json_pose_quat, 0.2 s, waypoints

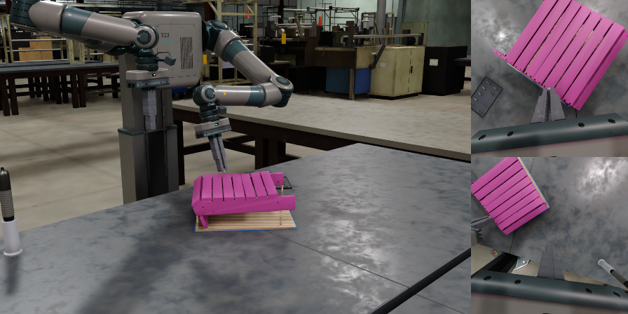R 508 -381 312, 0 0 -100, 18 -98 0, 0. L 488 -86 122, 27 5 -96, 5 -100 -4, 6. Base. Camera 1766 -1172 582, -72 65 -24, 67 74 -1
{"right": {"position": [0.508, -0.381, 0.312], "rotation": [0.002, -0.996, -0.091, -0.001], "gripper": 0.000}, "left": {"position": [0.488, -0.086, 0.122], "rotation": [0.022, -0.990, -0.023, -0.138], "gripper": 0.006}, "base": [0.000, 0.000, 0.000]}

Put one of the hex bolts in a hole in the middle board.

{"right": {"position": [0.508, -0.380, 0.312], "rotation": [0.004, -0.996, -0.088, -0.001]}, "left": {"position": [0.487, -0.087, 0.116], "gripper": 0.000}}
